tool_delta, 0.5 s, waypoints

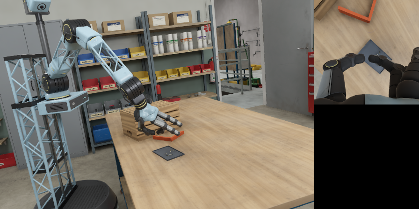R -58 392 1192, 26 91 33, 91 -12 -39, 8, tips 0 -16 158, 30 124 157, 0 15 161, -30 124 157. Base. Camera 1250, -3 20 98, 99 13 0

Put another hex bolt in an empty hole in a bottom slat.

R468539524511483437501t500500500i500500500m500500500r500500500 B500500500
